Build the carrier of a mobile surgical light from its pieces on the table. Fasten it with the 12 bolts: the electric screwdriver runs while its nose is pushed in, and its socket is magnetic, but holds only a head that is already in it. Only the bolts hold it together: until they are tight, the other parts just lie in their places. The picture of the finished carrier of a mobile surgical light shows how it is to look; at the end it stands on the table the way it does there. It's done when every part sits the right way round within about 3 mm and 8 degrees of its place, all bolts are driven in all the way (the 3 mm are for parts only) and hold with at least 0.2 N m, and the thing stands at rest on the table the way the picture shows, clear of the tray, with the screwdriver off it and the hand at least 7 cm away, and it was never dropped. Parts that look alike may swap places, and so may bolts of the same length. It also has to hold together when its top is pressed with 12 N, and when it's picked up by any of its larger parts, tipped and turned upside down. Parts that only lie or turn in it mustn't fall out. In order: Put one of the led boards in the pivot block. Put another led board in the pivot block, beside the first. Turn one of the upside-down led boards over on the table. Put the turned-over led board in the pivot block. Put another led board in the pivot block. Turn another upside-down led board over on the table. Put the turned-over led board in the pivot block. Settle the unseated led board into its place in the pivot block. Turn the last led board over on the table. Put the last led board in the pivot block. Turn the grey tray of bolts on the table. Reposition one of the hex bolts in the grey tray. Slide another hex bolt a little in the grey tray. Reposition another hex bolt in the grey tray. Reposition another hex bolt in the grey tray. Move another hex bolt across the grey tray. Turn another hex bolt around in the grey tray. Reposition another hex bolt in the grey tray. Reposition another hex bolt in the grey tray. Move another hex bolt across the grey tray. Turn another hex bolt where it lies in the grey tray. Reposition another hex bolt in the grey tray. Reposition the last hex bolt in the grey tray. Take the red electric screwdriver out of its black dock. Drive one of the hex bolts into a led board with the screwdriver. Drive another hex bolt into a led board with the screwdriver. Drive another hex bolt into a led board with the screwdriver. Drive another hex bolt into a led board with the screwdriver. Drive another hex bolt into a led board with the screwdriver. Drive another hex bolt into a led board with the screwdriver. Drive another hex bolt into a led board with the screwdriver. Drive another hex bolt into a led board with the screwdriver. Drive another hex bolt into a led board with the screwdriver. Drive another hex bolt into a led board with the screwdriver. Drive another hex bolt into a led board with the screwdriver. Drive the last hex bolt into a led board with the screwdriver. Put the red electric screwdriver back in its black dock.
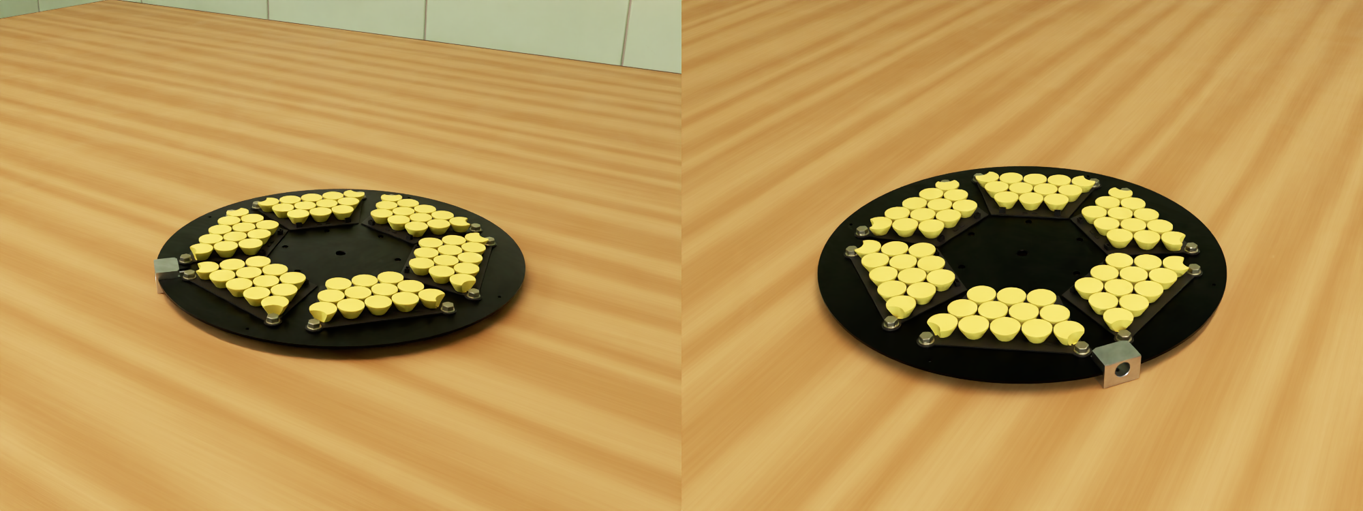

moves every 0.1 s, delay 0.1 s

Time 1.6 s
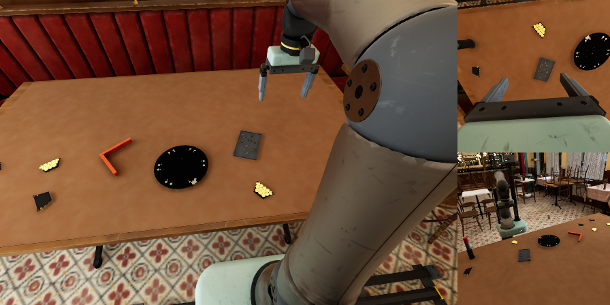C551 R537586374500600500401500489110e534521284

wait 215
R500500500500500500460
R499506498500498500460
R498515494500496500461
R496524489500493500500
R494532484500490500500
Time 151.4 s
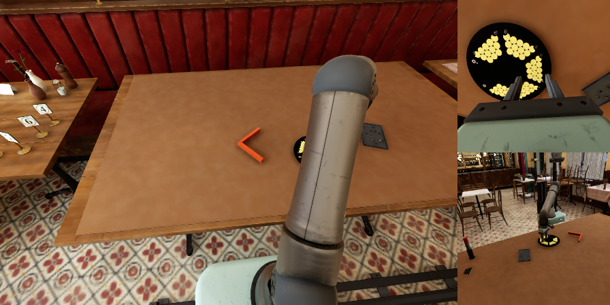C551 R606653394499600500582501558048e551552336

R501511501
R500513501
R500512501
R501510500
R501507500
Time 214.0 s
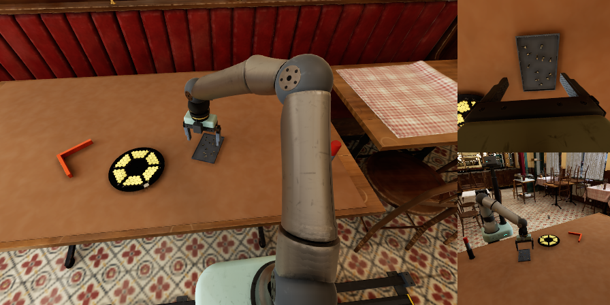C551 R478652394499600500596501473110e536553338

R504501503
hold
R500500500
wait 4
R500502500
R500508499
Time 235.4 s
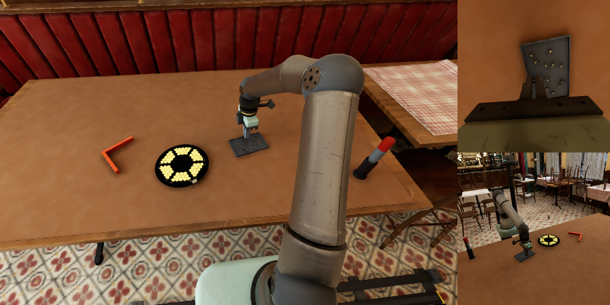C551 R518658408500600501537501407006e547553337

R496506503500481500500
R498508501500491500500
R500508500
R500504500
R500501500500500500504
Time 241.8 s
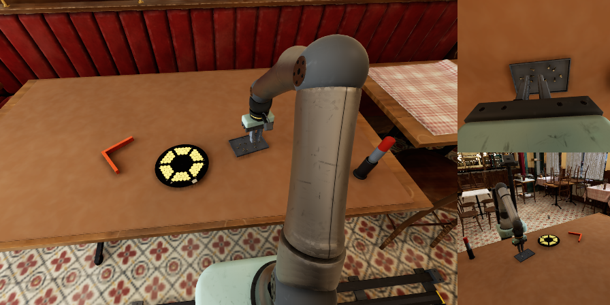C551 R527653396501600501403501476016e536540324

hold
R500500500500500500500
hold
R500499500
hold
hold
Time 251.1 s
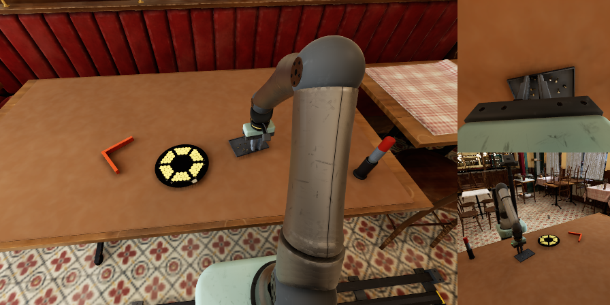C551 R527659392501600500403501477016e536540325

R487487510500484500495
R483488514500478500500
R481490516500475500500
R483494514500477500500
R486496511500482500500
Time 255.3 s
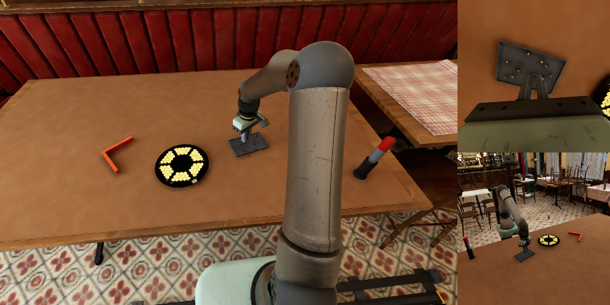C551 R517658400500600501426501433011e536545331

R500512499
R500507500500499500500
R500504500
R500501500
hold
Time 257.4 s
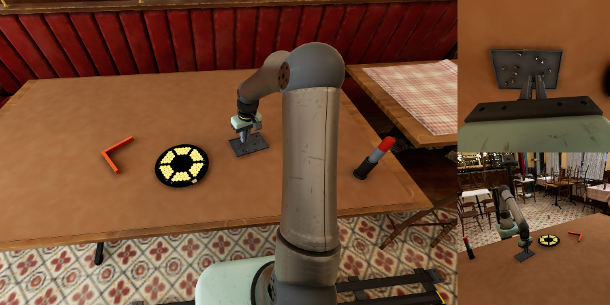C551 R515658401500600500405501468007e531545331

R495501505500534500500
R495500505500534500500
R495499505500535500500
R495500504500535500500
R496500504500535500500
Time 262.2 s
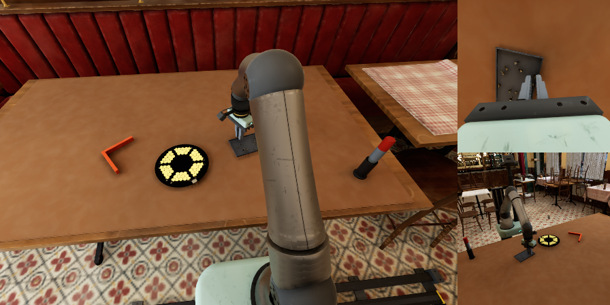C551 R510657406500600500433500574009e519547331

R501493492500468500500
R501495491500466500500
R501496491500466500500
R501496490499466500500
R501496492499469500500
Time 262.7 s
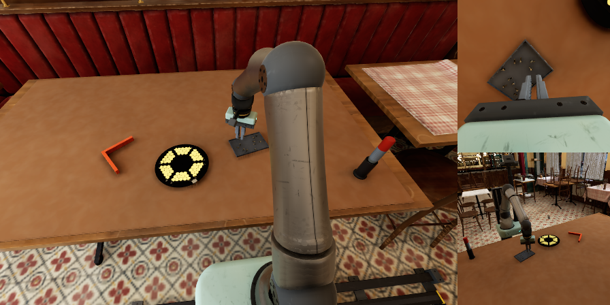C551 R511654401500600500402500519009e525543328

R501495493500473500500
R501497495500481500500
R500499498500492500500
hold
hold
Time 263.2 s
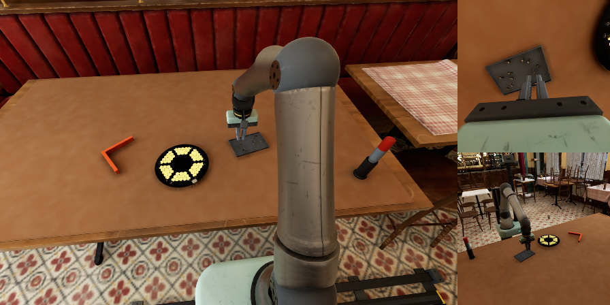C551 R511652398500600500400500490009e528542327

hold
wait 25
R500504500500498500500
R500510501500496500500
R499515502500495500500
R499517502500494500500
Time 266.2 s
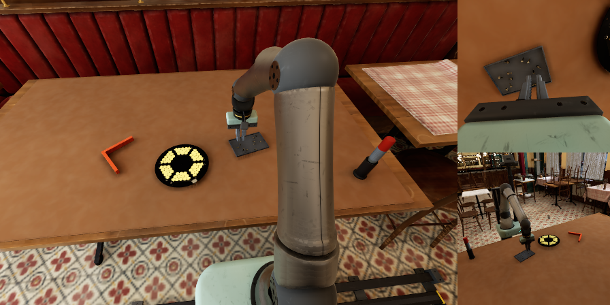C551 R511655399500600500401500486009e528544329

R499515502500495500500
R500512502
R500507501
hold
hold
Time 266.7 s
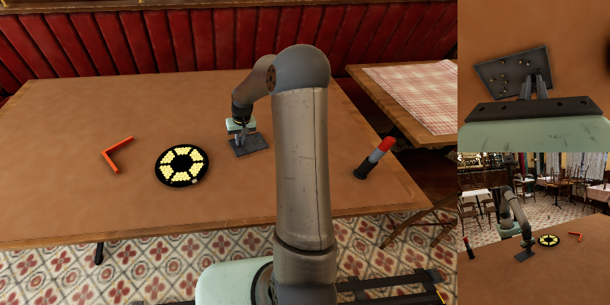C551 R511662399500600500402500481009e528546332

R500500500500500500497
hold
hold
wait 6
R500499500
R500493501500496500500
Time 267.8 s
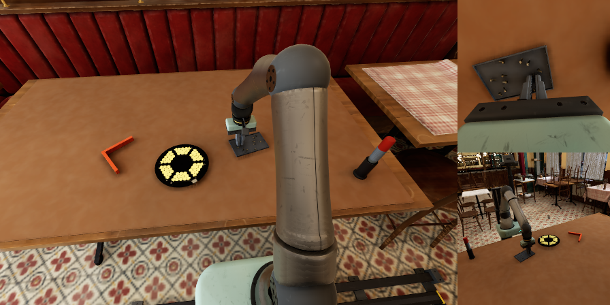C551 R511662399500600500402500481006e528546331

R499486502500491500500
R498489502500480500500
R496496502500470500500
R496500503500465500500
R496500502500464500500
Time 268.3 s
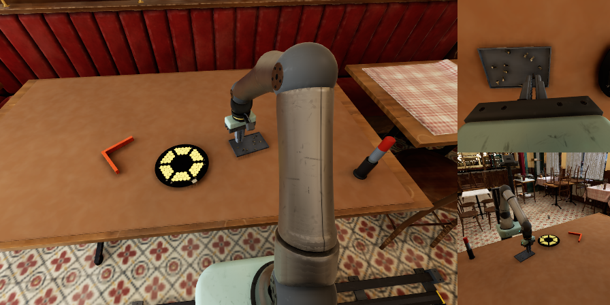C551 R510658400500600500415500447006e532546331

R496500502500465500500
R496500502500465500500
R496501502500465500500
R495501503500465500500
R496500504500465500500
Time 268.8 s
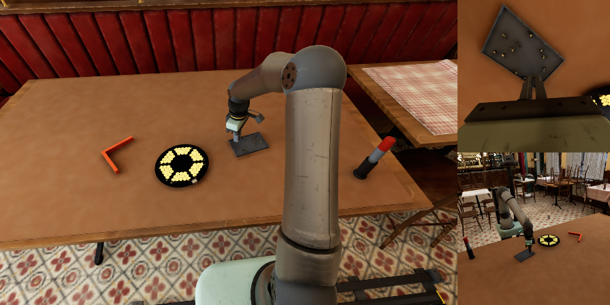C551 R508658401500600500468500405006e536548334

R496501503500465500500
R496501502500464500500
R496500503500465500500
R496501503500466500500
R496503502500469500500
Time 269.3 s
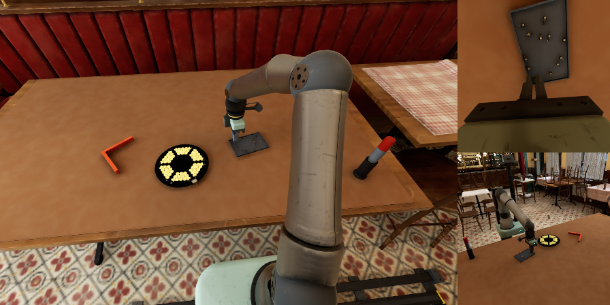C551 R506658403500600500535500406006e541551336

R498507501500480500500
R500510500500492500500
R499507500500498501500
R500502500500499500504
R500500500500500500500
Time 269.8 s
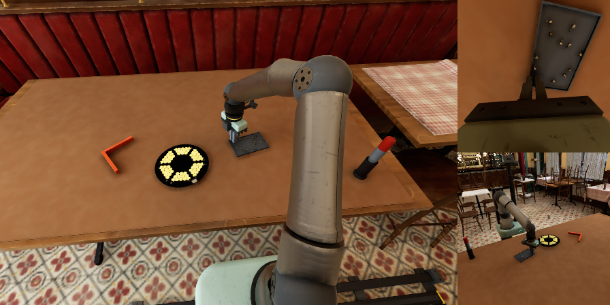C551 R505661404499600500558501419006e543554338

hold
hold
hold
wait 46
R501493499500503500500
R501486498500507500500
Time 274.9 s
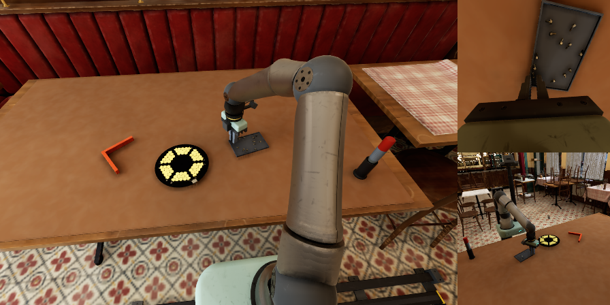C551 R505661403499600500557500418010e543553338

R501486495500518500500
R502491493500529500500
R503494492500533500500e495490492
R503496492500533500500
R504497493500534500500
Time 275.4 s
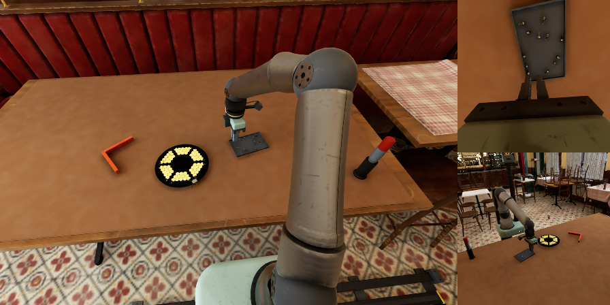C551 R506655400500600501515501401010e540547332

R503496492500534500500
R503496492499534500500
R503496493500533500500
R503497493500530500500
R503496494500526500500
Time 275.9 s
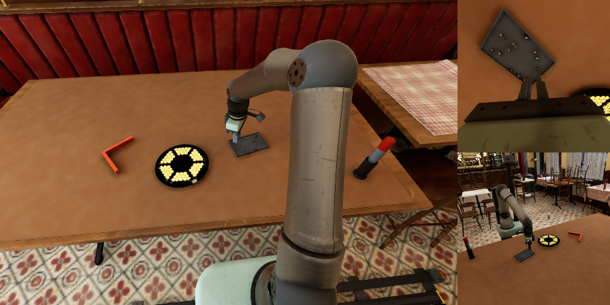C551 R508653396500600501452501412010e535542327

R502498496499515500500
R501499498500505500500
R500500500
hold
hold
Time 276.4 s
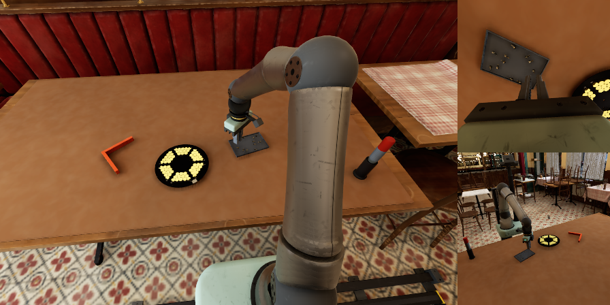C551 R508653394500600501436501423010e534541326

hold
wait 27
R500502500500501500500
R501508499500503500500
R502514498499505500500
R502517498500506500500
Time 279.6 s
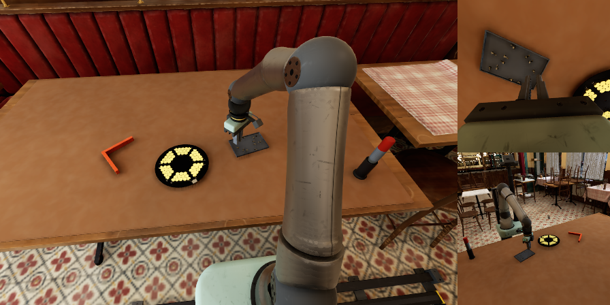C551 R508655394500600501434500425010e534542328

R502517498500506500500
R501513499
R500509500500501500500
R500505500
hold
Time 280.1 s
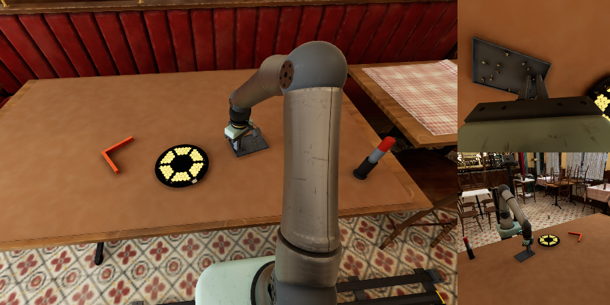C551 R509662394500600500429500430010e533545330

hold
R500499500500500500497
R500500500500500500509
R500500500500500500497
hold
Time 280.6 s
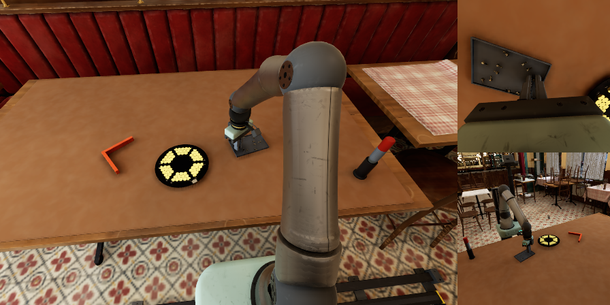C551 R509662394500600500429500430009e533545330

hold
hold
hold
R500500500500500500509
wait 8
R500498500500501500500
R501491501500504500500
R502486503500510500500
R504490507500521500500
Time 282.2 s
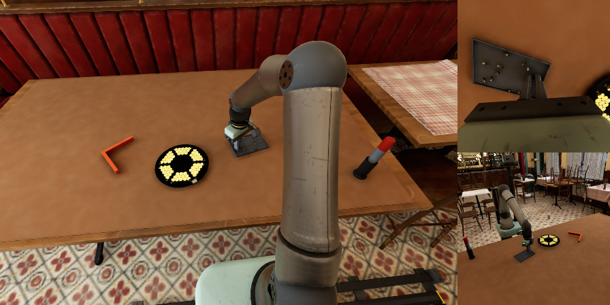C551 R509660394500600500426500433006e533543329

R505497509500531500500
R506500510500535500500
R506500510500535500500
R506500510500535500500
R507500510500535500500
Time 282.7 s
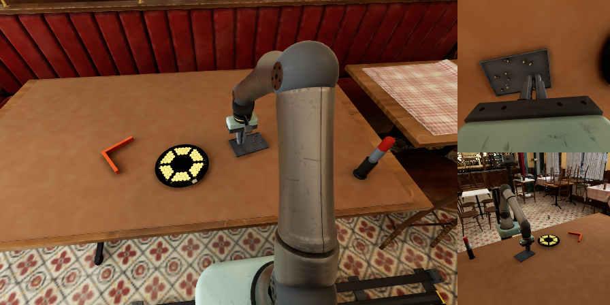C551 R512658399500600500401500488006e528545330

R508500510500535500500
R507500510500535500500
R507500510500535500500
R507501510500535500500
R507501510500535500500
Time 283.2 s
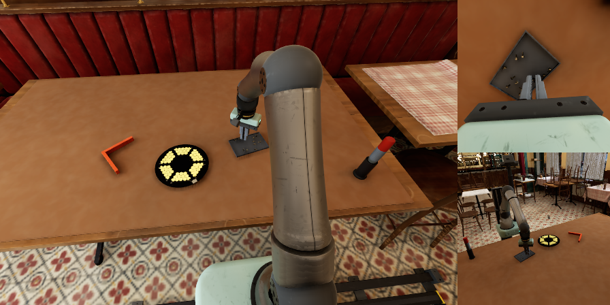C551 R516658405500600500415500553006e524547332

R506500509500535500500
R505501509501534500500
R505504508500530499500
R503508506500519499500
R502510502500508500500
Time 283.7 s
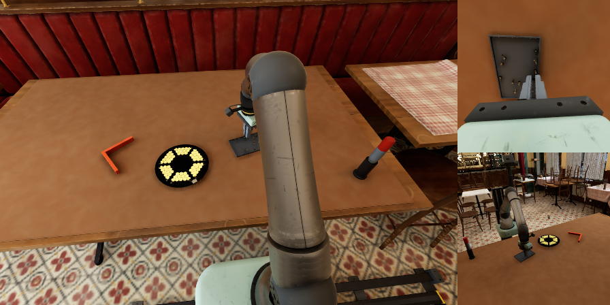C551 R519659411500600500462500592006e519551335

R501506500
R500502500500500500514
R499501500500500500504
hold
R500501500
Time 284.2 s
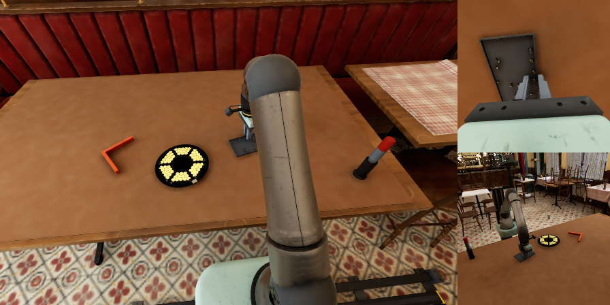C551 R520661411500600500465501594010e519552336

hold
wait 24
R501496499
R504488498500502500500
R513483494500507500500
R525485487500515500500
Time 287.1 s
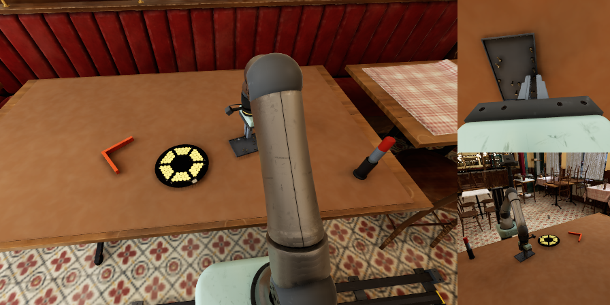C551 R521658410500600500468500595010e520549333

R530488485500518500500
R525491486500515500500
R516495491500509500500
R507498496500504500500
hold
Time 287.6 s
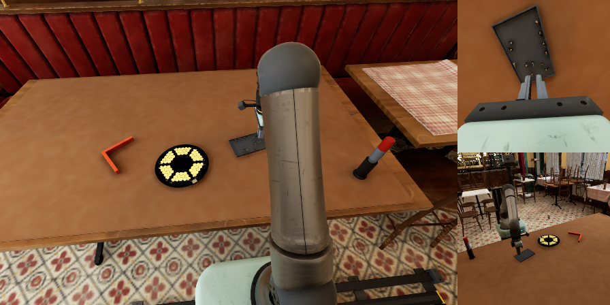C551 R533653404500600500492500600010e523544329

hold
hold
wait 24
R500502500
R499508500500501500500
R499514499
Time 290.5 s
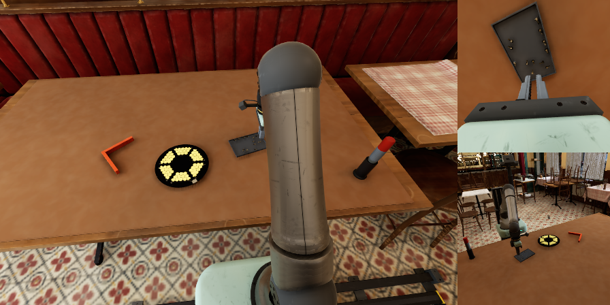C551 R533654404500600500493500600010e523545329

R500517499500501500500
R500515499500502500500
R500512500
R500509500
hold
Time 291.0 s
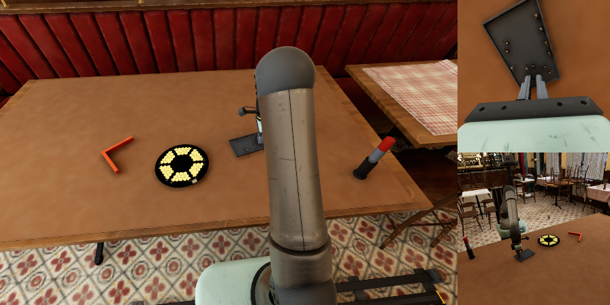C551 R533662403500600500495500600010e523548332

hold
R500499500500500500497
R500500500
hold
hold
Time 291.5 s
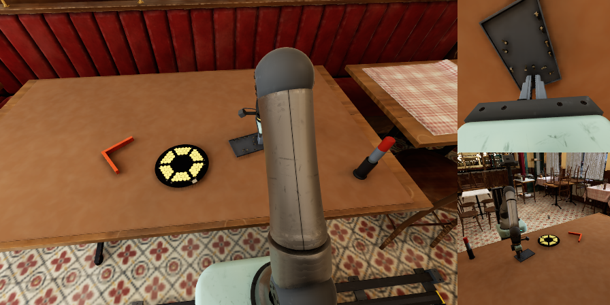C551 R533662403500600500495500600006e523548332

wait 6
R500494500500498500500
R500487500500494500500
R500488499500485500500
R501495498500474500500
R502499497500468500500
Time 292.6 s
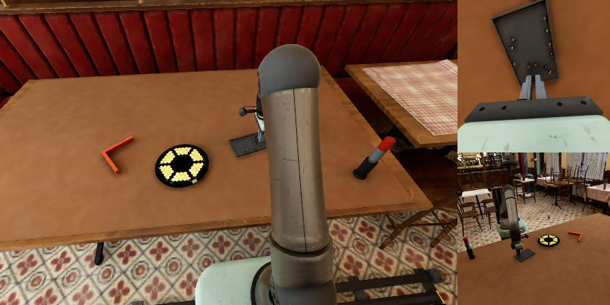C551 R533658403500600500472500596006e525545330

R502499497500466500500
R501500497500466500500
R502500496500467500500
R501500496499467500500
R501500497499466500500
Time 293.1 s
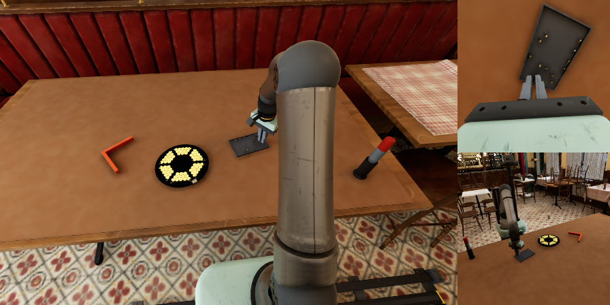C551 R534658401500600500419500559006e531544329

R501500498500466500500
R501500498500467500500e515498498
R501500498500467500500
R502500498500467500500
R501500497500466501500
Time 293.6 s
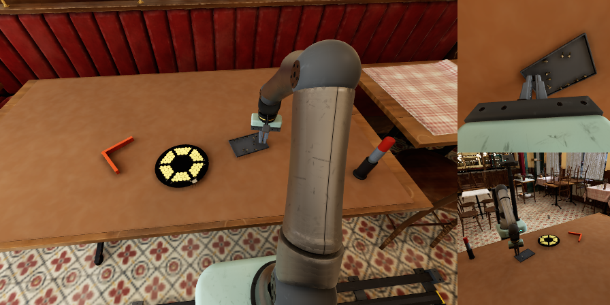C551 R535658399501600500400501498006e539543329

R501500497500466501500
R501500498500467500500
R501500498500467500500
R501501497500466500500
R501500497500466500500
